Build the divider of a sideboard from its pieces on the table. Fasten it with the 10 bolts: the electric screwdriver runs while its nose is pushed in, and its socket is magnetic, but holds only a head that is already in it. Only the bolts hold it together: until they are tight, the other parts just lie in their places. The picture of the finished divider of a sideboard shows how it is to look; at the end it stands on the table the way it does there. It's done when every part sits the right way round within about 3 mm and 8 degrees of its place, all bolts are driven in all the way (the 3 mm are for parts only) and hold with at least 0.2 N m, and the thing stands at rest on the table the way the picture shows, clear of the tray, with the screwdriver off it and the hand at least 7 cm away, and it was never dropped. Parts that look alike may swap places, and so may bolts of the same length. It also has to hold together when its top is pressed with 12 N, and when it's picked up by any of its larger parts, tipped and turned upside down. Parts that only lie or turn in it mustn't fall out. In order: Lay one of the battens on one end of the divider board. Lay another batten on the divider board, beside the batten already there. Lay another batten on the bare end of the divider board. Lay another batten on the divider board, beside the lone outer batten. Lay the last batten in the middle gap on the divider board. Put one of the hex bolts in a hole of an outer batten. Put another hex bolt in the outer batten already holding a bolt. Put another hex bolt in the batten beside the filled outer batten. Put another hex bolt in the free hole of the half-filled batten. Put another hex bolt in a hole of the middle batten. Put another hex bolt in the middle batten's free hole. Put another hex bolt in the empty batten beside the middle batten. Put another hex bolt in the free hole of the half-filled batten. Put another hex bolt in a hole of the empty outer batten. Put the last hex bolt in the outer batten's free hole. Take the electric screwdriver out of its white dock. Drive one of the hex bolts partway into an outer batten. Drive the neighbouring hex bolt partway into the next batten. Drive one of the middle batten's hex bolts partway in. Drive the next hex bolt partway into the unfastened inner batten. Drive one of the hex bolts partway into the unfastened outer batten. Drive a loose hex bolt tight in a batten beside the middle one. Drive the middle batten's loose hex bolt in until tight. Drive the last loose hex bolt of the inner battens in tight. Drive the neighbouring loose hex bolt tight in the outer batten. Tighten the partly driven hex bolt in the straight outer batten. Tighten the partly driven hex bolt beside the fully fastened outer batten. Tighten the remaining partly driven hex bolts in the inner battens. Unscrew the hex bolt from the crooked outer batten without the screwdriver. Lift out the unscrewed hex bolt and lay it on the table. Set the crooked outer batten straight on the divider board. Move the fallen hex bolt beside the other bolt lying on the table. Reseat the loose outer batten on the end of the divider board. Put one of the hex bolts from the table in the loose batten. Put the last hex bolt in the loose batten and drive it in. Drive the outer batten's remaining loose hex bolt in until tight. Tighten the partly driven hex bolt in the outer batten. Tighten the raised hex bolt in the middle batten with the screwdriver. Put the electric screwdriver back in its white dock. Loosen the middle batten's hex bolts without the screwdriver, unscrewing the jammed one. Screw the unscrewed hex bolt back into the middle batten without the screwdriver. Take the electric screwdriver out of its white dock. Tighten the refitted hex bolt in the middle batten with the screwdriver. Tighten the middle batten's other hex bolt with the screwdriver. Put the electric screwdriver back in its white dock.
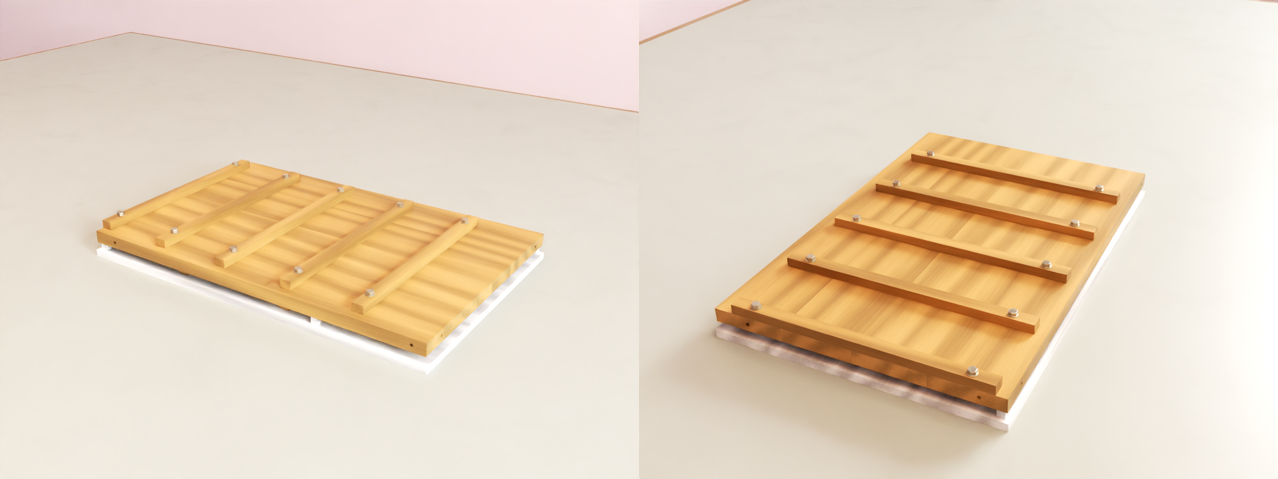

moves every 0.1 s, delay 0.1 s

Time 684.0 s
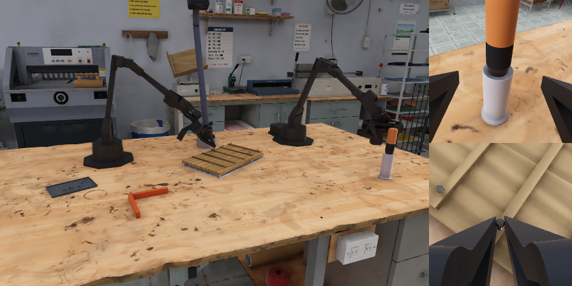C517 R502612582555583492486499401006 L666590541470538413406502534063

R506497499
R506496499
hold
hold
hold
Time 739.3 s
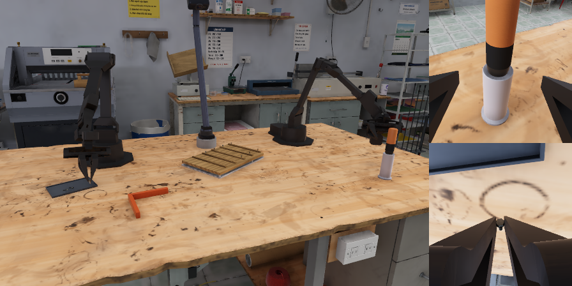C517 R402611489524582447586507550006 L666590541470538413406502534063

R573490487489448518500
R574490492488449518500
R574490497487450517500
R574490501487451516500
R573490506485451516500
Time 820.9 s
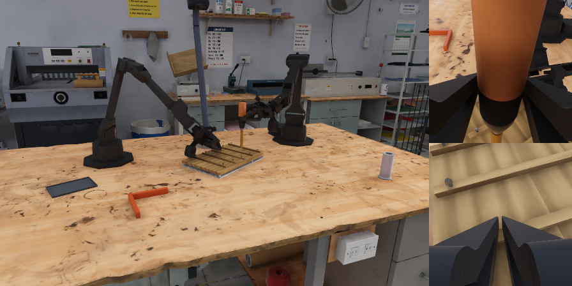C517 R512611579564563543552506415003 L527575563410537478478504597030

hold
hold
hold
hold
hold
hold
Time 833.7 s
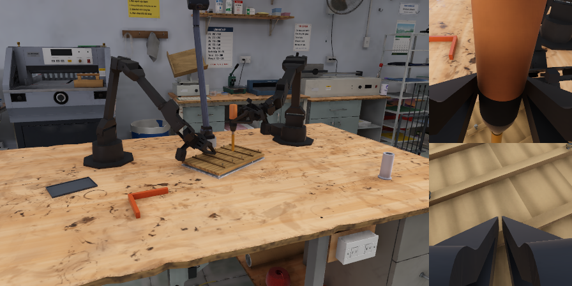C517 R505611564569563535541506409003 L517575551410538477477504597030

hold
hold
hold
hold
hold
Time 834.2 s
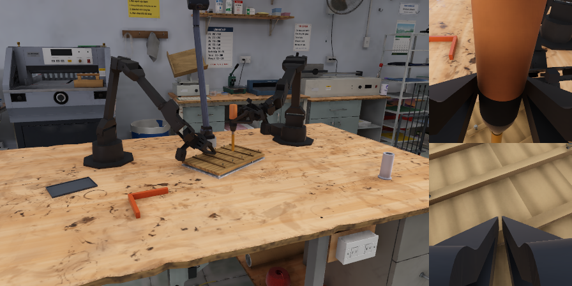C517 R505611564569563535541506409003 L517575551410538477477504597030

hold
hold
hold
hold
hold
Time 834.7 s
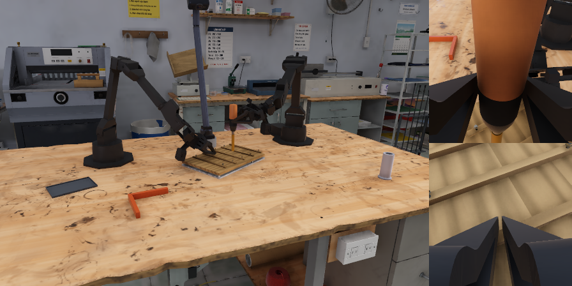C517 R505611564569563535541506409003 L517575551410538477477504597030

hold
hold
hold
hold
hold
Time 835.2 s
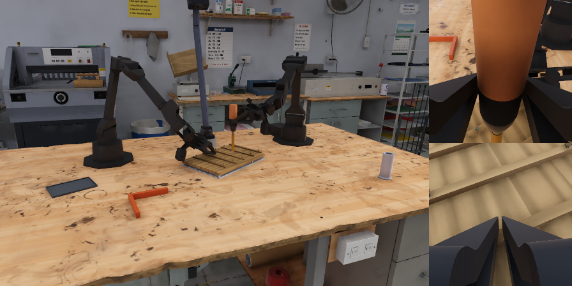C517 R505611564569564535541506409003 L517575551410538477477504597030

hold
hold
hold
hold
hold
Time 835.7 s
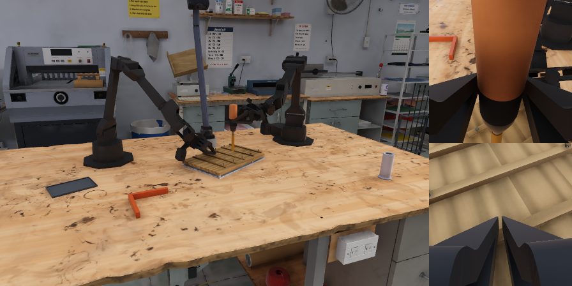C517 R505611564569564535541506409003 L517575551410538477477504597030

hold
hold
hold
hold
hold
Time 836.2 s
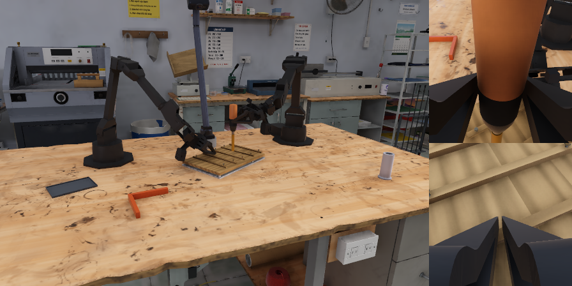C517 R505611564569564535541506409003 L517575551410538477477504597030

L499493498
L501499499499500502500
L502506500500501502500
L502512501
L502509500500503502500
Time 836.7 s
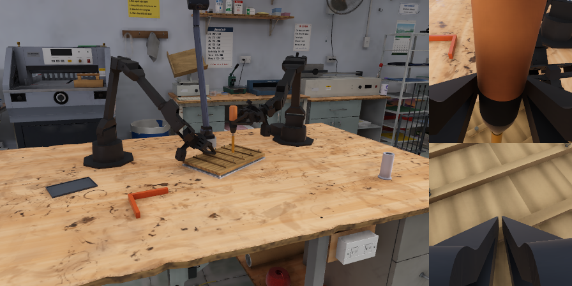C517 R505611564569564535541506409003 L517577552410538478478505598030

L500504499499505502500
L500499498499505502500
L499495497498505502500
hold
L498490497
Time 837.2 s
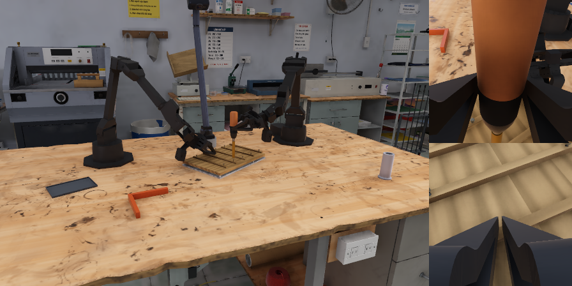C517 R505611564569564535541506409003 L517582552409538484484503599030

hold
hold
hold
hold
hold
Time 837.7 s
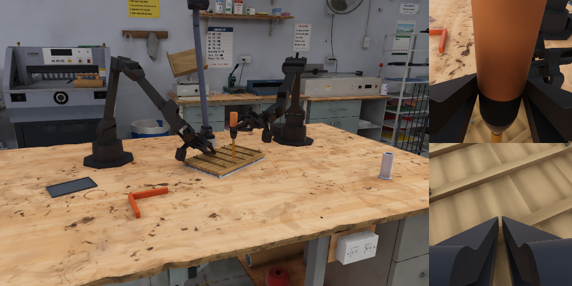C517 R505611564569564535541506409003 L517582552409538485485503599030

hold
hold
hold
hold
hold
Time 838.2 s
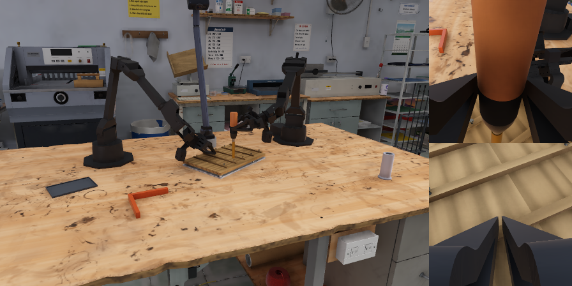C517 R505611564569564535541506409003 L517582552409538485485503599030

hold
hold
hold
L499489497
L499489497498501502500
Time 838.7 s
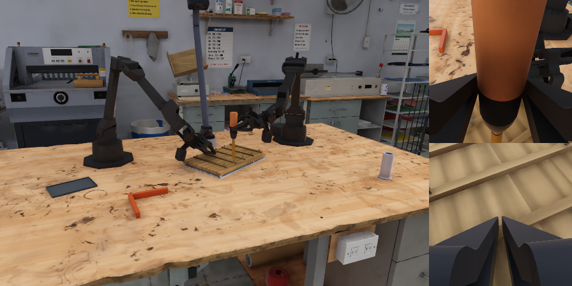C517 R505611564569564535541506409003 L517582552409538485485503599030

L499491497498502502500
L499493497498503502500
L499494497498503502500
L499495497498503502500
L498494497498503502500
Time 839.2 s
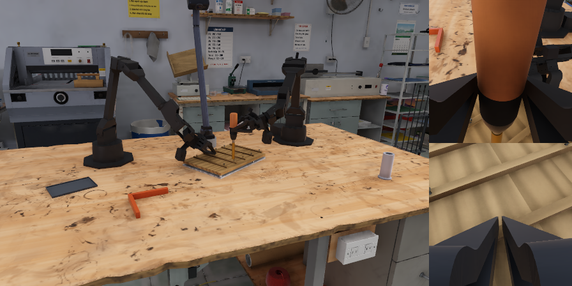C517 R505611564569564535541506409003 L517584552408538487488503599030

L498494497498503502500
L499497498499502501500
L499502499500501500500
L500507500501500498500
L500510500
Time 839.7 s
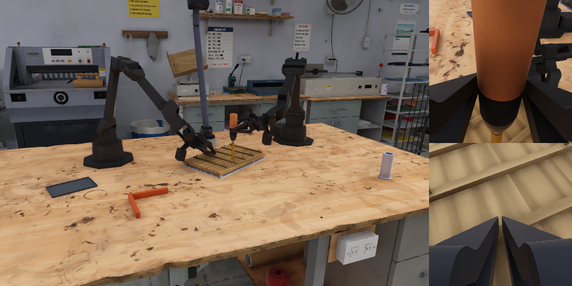C517 R505611564569564535541506409003 L517584552408537490490503599030

L501511501502500497500
hold
hold
hold
hold
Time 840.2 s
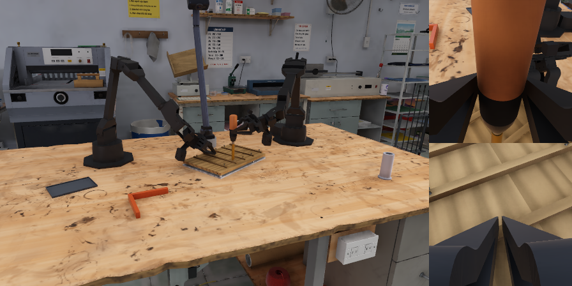C517 R505611564569564535541506409003 L517586553408539491490500599030

hold
hold
L500497499496501500500
L499487498495501501500
L498479498494501503500
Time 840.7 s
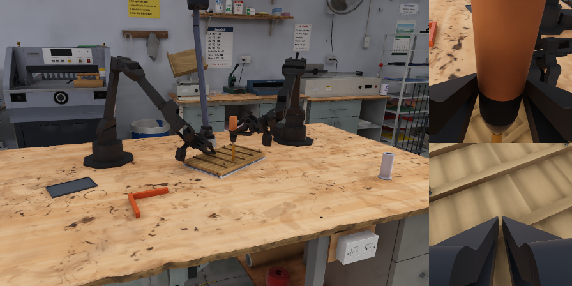C517 R505611564569564535541506409003 L517587553408539491490499599030

L498474498493500503500
L497472499493500504500
L498472498
L499478498495500503500
L501490497497500501500
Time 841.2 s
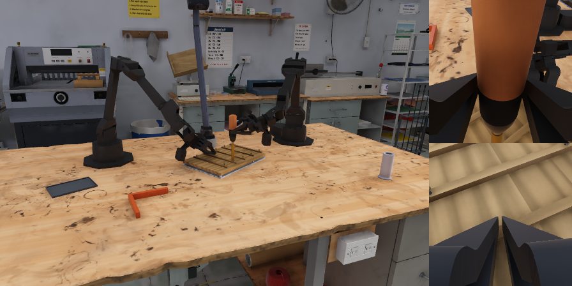C517 R505611564569564535541506409003 L517585553408538491490501600030

L502499498499500500500
L502506498499500499500
L503509498500500498500
hold
hold
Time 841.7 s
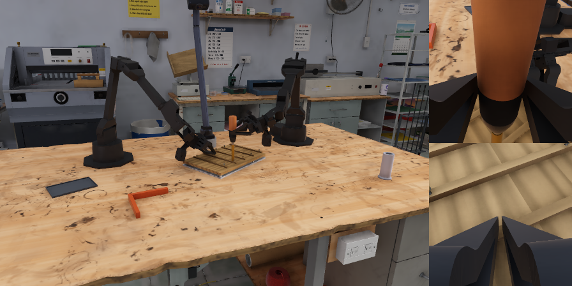C517 R505611564569564535541506409003 L517587553408539491491501600030

hold
hold
hold
hold
L501499499498500500500
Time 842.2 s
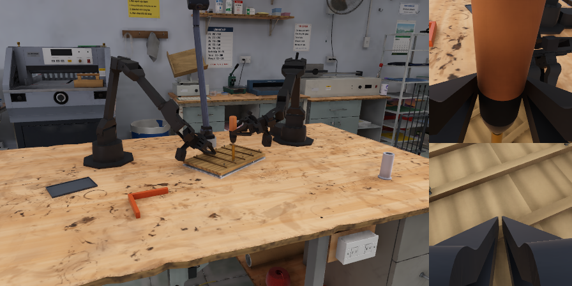C517 R505611564569564535541506409003 L517587553408539491490500600030

L500487500497500502500
L499478500496499503500
L500475501495499503500
L500473502494498503500
L500470502494497503500
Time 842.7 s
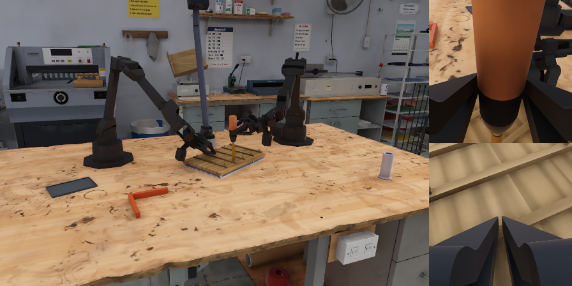C517 R505611564569564535541506409003 L517586553408539490490501599030

L499465501494497504500
L498460499494496504500
L497455497494495504500
L496452495495492504500
L496453495495492504500
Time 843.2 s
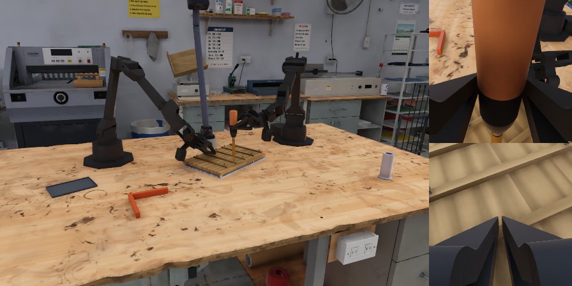C517 R505611564569564535541506409003 L517579553409538483483503599030

L496458495495493503500
L497464497494495503500
hold
hold
L499473499
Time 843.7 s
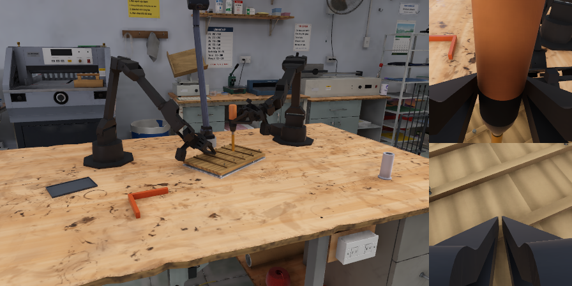C517 R505611564569564535541506409003 L516575551410538477477504597030

hold
hold
hold
hold
hold
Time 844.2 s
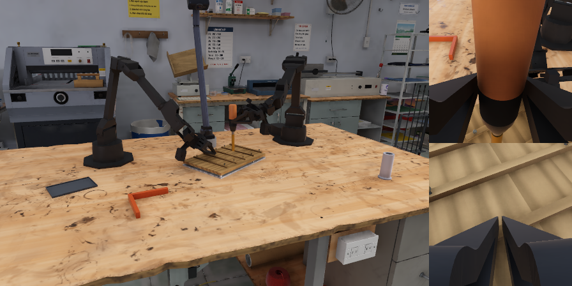C517 R505611564569564535541506409003 L516575551410538477477504597030

hold
hold
hold
hold
hold
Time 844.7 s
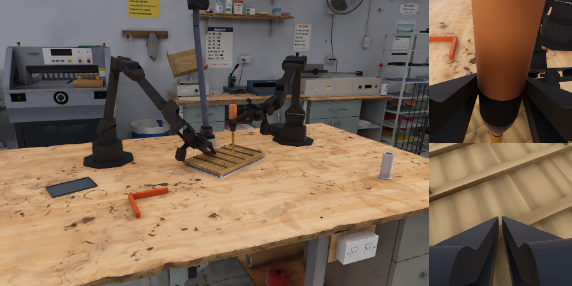C517 R505611564569564535541506409003 L516575551410538477477504597030

hold
hold
hold
hold
hold
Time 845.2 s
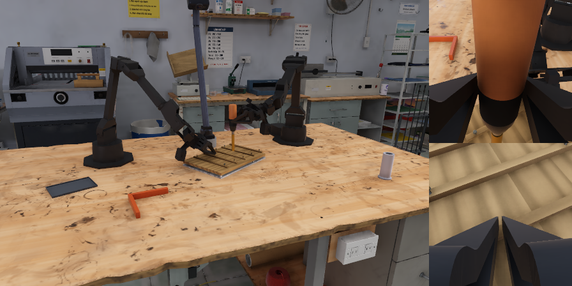C517 R505611564569564535541506409003 L516575551410538477477504597030

hold
hold
hold
hold
hold
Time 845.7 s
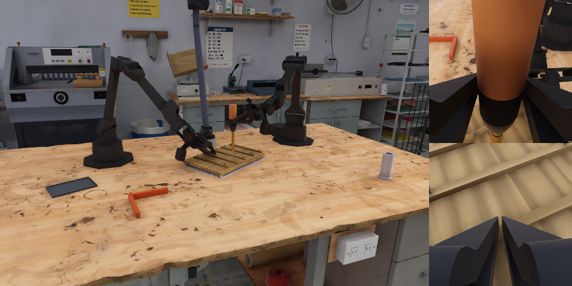C517 R505611564569564535541506409003 L516575551410538477477504597030

hold
hold
hold
hold
hold
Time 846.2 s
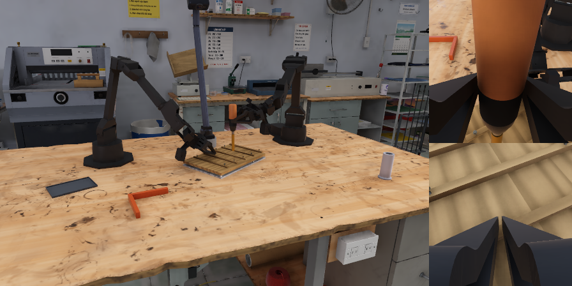C517 R505611564569564535541506409003 L516575551410537477477504597030

hold
hold
hold
hold
hold
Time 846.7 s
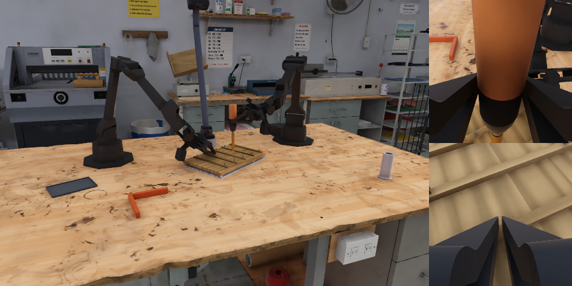C517 R505611564569564535541506409003 L516575551410537477477504597030

hold
hold
hold
hold
hold
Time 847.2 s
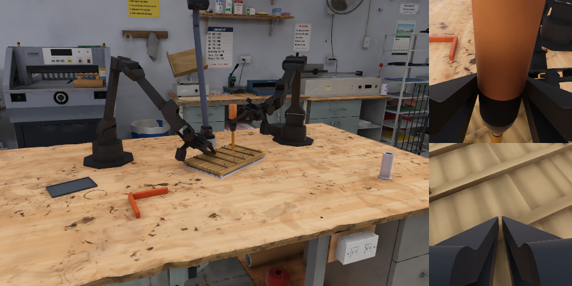C517 R505611564569564535541506409003 L516575551410537477477504597030

hold
hold
hold
hold
hold
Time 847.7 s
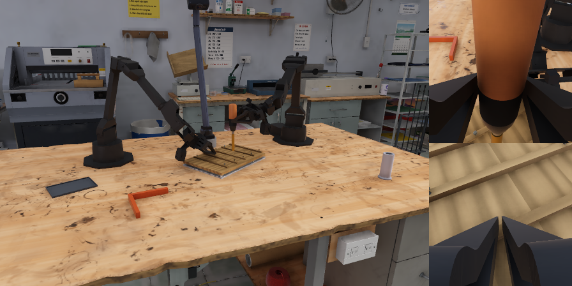C517 R505611564569564535541506409003 L516575551410537477477504597030

hold
hold
hold
hold
L499479500
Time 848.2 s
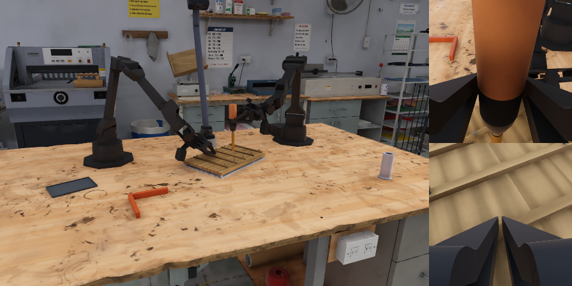C517 R505611564569564535540506409003 L516574551410537477477504597030

L501490500498500503500
L502502500499501503500
L504510500500501504500
L505515499500502504500
L504510498499504504500
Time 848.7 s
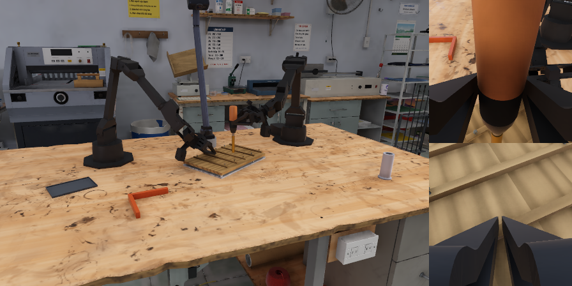C517 R505611564569564535541506409003 L517577552409536478478505598030

L502503497499505503500
L500498498499505502500
L499494497498504502500
L499491497
hold
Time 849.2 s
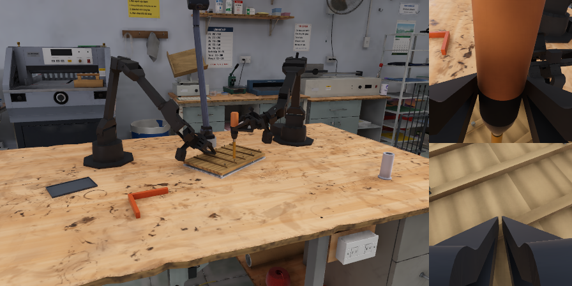C517 R505611564569564535540506409003 L518583552408535484484504599030

hold
hold
hold
hold
hold
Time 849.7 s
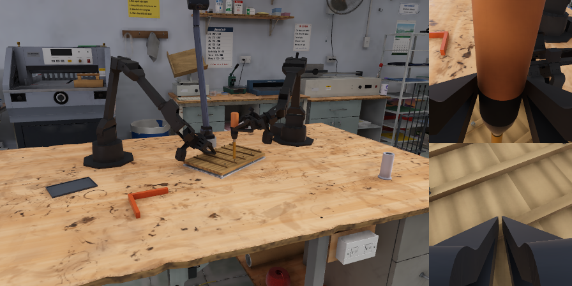C517 R505611564569564535540506409003 L518583552408535484485504599030

hold
hold
hold
hold
hold
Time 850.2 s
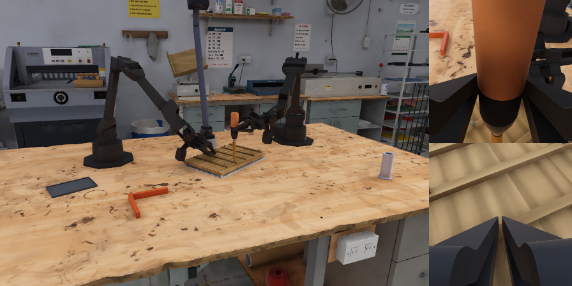C517 R505611564569564535540506409003 L518583552408535484485504599030

hold
L499490497498501502500
L499491497498502502500
L499493497498503502500
L499495497498504502500
